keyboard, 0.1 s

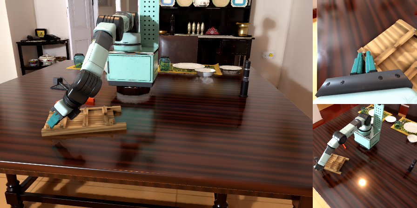R -368 376 872, -66 71 24, 30 -4 95, 11. Camera 429, 0 33 94, 100 -1 0

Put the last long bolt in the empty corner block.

> a4 r11 w11 k5 e6 j1
